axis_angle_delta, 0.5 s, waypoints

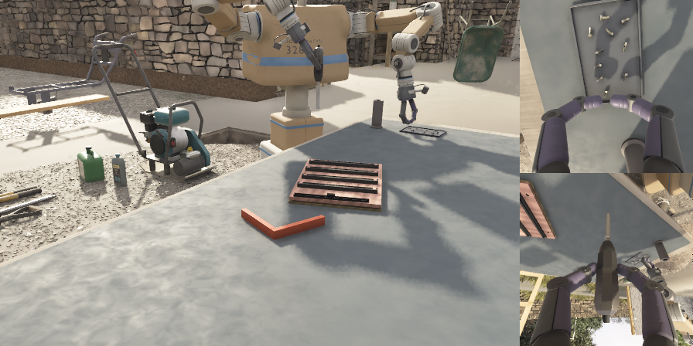R 452 -152 1031, 27 51 -82, -87 50 3, 22, tips 0 -19 145, 0 20 146. L 395 292 782, 18 10 -98, 44 -90 0, 10, tips 0 14 130, 0 -13 130. Base. Camera 1824 -910 1196, -88 35 -33, 38 93 0

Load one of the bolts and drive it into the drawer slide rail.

right position: 0.0 0.0 0.1; rotation: -0.20 0.09 -0.98 0.8; gripper: 0.8; thumb: 0.0 3.1 -1.6; index: 0.0 -4.6 -3.1
left position: 0.1 0.1 -1.9; rotation: -0.20 0.03 0.98 0.8; gripper: 1.0; thumb: 0.0 0.0 -0.1; index: 0.0 0.0 0.0
base: 0.0 0.0 0.0
